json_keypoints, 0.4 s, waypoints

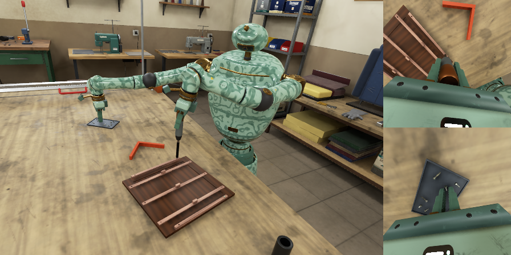R 483 -687 15, 0 0 -100, -56 -83 0, 9. L 579 -125 191, 4 -22 -98, -97 -24 1, 30. Base. Camera 1309 275 598, -81 -38 -45, -46 89 8
{"right": {"points": [483.0, -687.4, 135.1, 491.3, -675.0, 15.2, 474.9, -699.5, 15.1]}, "left": {"points": [574.1, -98.7, 307.7, 555.0, -130.7, 190.9, 603.9, -118.7, 190.5]}, "base": [0.0, 0.0, 0.000]}

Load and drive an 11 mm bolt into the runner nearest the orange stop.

{"right": {"points": [483.3, -687.1, 135.2, 491.7, -674.6, 15.3, 475.2, -699.3, 15.2]}, "left": {"points": [571.6, -98.9, 306.8, 567.2, -126.8, 189.7, 586.9, -121.9, 189.6]}, "base": [-0.1, -0.3, 0.001]}
